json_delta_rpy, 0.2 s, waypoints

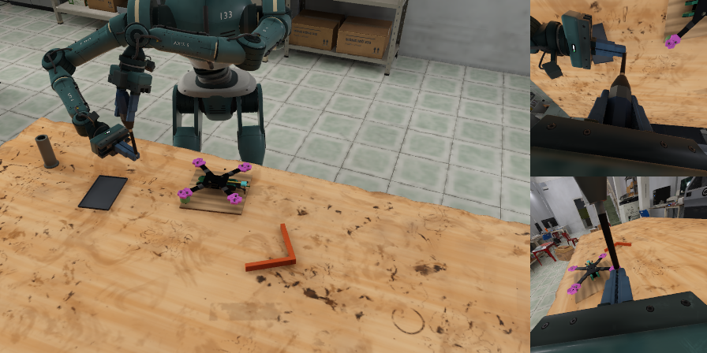R 476 -208 137, 58 80 -16, 81 -59 0, 2. L 489 -203 283, 36 -25 -90, 58 81 0, 34. Base. Camera 1518 139 905, -77 3 -63, 3 100 0

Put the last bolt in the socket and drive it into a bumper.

{"right": {"position": {"x": 0.0, "y": 0.4, "z": 3.4}, "rotation": {"roll": 0.5, "pitch": -0.5, "yaw": 0.0}, "grip": 0.00}, "left": {"position": {"x": 0.0, "y": -1.0, "z": 4.0}, "rotation": {"roll": 0.0, "pitch": 0.2, "yaw": -0.1}, "grip": 0.00}, "base": {"forward": 0.0, "left": -0.1, "turn_left": 0.0}}
